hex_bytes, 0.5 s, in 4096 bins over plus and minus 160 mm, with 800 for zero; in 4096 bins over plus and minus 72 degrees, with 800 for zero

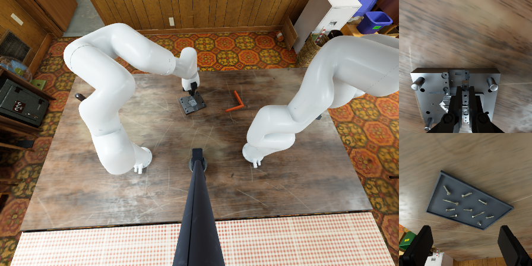R 687 708 460, 8 95 29, -96 0 28, 88. L -51 710 565, 0 100 0, 90 1 43, 9. Camera 782, 0 93 36, 100 0 0

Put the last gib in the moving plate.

80080080080080080003D8297ED8EE8017F280CFFF
